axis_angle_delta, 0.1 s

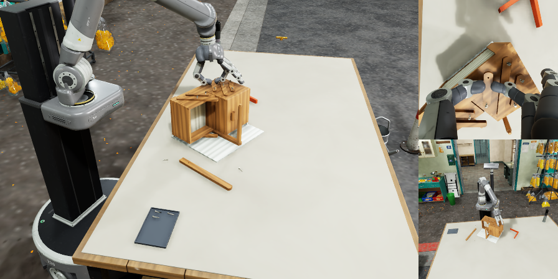R 494 337 189, 10 7 -99, 82 56 13, 9, tips 0 -18 158, 30 113 166, 0 15 161, -30 113 166. Base. Camera 1168 -934 855, -40 73 -55, 88 48 0

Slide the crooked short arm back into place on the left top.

gripper: 0.0; thumb: 0.0 0.1 0.0; index: 0.0 0.0 -0.1; middle: 0.0 -0.2 -0.1; ring: 0.0 0.0 0.0
base: 0.0 0.0 0.0
